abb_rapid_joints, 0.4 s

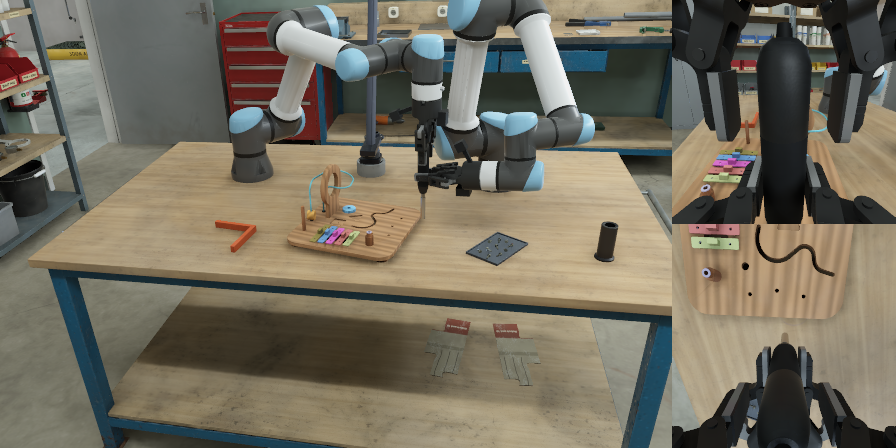R joints 49 34 60 94 90 -31, 440 218 242, 0 0 -100, -98 18 0, 57. L joints -24 14 120 54 34 8, 440 219 182, -17 -98 -9, -98 17 1, 30. Camera 1915 318 796, -87 -21 -46, -21 98 -5
T_ROB_R: MoveAbsJ [48.8,34.5,60.1,94.4,90.1,-30.9], vmax, fine, tool0;
T_ROB_R: g_MoveTo 56.7;
T_ROB_L: MoveAbsJ [-23.5,14.3,120.2,54.0,33.7,7.9], vmax, fine, tool0;
T_ROB_L: g_MoveTo 30.0;

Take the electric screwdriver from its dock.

T_ROB_R: MoveAbsJ [48.8,34.4,60.6,94.9,90.1,-30.9], vmax, fine, tool0;
T_ROB_L: MoveAbsJ [-23.6,14.4,120.1,53.8,33.7,7.6], vmax, fine, tool0;
T_ROB_L: g_MoveTo 0.3;
